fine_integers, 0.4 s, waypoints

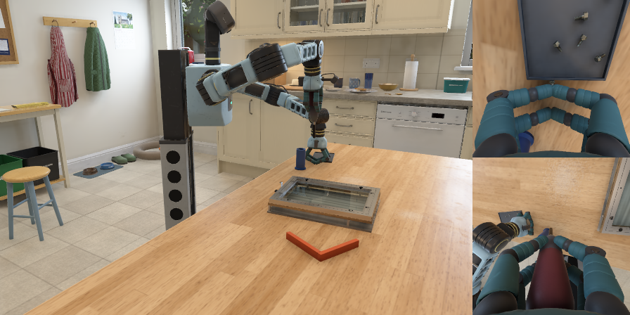R 445 -123 276, 11 21 -97, -37 -90 -24, 7, tips 19 -12 129, 19 11 129, -19 10 128, -19 -12 129. L 499 55 -6, 0 0 -100, 95 -30 0, 0, tips 19 6 108, 19 -4 108, -19 -5 108, -19 5 109. Base. Camera 198 -1501 485, -4 96 -28, 100 3 -1
44459,-12311,27601,-28508,5656,-1022,695,1891,-1165,12924,1857,1150,12865,-1857,1041,12833,-1857,-1160,12933,49911,5538,-561,-25291,-18604,8,0,1861,583,10835,1857,-383,10843,-1857,-544,10841,-1857,520,10853,0,0,0

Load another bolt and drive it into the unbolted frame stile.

44438,-12332,27710,-28512,5657,-1029,0,1787,-72,12420,2157,-752,11864,-1557,-561,12027,-1557,840,11929,50084,5897,-603,-25279,-18604,-11,0,1863,89,10444,1857,403,10157,-1857,317,10160,-1857,-279,10244,-1,3,-2
